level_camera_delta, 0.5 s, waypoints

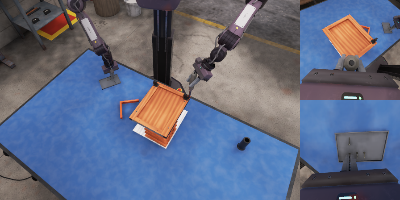R -328 1168 1023, 0 100 1, -90 0 -44, 2. L 186 866 700, -57 81 -16, -29 -1 96, 29. Base. Camera 1186, -3 83 56, 100 4 0

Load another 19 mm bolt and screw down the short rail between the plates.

R500480499500500500503 L501506500499500500471 B500500500
